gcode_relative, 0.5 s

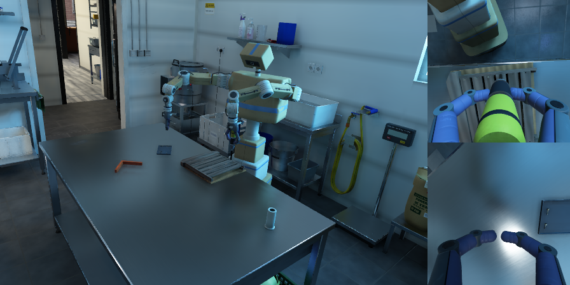R 381 -517 89, -1 1 -100, 85 53 0, 6, tips 0 -11 130, 0 11 131. L 440 63 158, -13 2 -99, 35 93 -3, 23, tips 0 22 130, 0 -18 129. Base. Camera 2114 906 894, -80 -47 -37, -53 85 7

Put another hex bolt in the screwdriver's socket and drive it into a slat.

T1 G91 G1 X0.0 Y0.0 Z0.0 A0.0 B0.0 C0.0 S5.8
T2 G91 G1 X0.2 Y-0.6 Z-4.4 A0.0 B0.0 C0.0 S8.3
